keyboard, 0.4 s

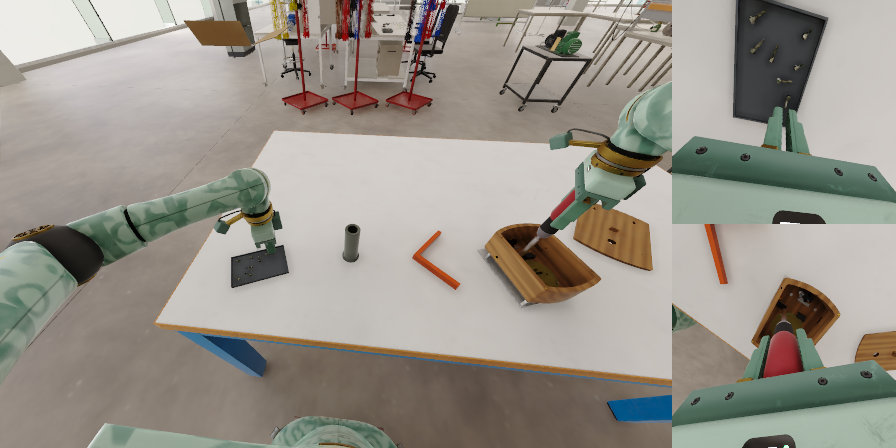R 463 331 322, 0 100 0, 58 0 81, 35. L -180 502 370, 0 100 0, -30 0 95, 7. Base. Head 6 48. Camera 1298, 0 74 67, 100 0 0

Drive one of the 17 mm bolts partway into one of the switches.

R> f1 x10
